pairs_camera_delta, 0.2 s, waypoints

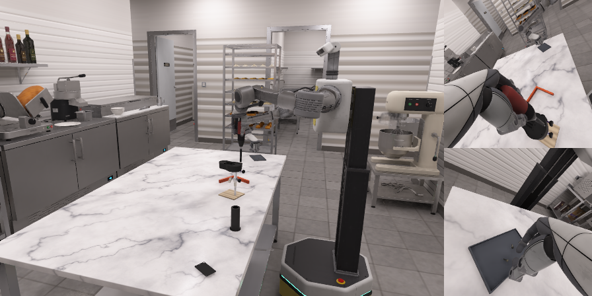R 252 34 2397, 0 97 24, 63 19 -76, 3, tips 17 37 122, 19 65 124, 7 47 80, -11 44 71. L 98 -77 1581, 3 96 28, 23 26 -94, 28, tips 16 -32 133, 25 -77 135, 7 -75 135, -11 -72 131. Base. Camera 1424, 0 -97 -24

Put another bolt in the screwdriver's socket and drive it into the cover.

R: position x=+0 y=+0 z=+0 grip=+1 thumb thumb_x=+0 thumb_y=+0 thumb_z=+0 index index_x=+0 index_y=+0 index_z=+0 middle middle_x=+0 middle_y=+0 middle_z=+0 ring ring_x=+0 ring_y=+0 ring_z=+0 | L: position x=+0 y=+4 z=+1 grip=-15 thumb thumb_x=-5 thumb_y=-38 thumb_z=-17 index index_x=-3 index_y=+29 index_z=-10 middle middle_x=+0 middle_y=+12 middle_z=-5 | base forward=+0 left=+0 turn_left=+0.0
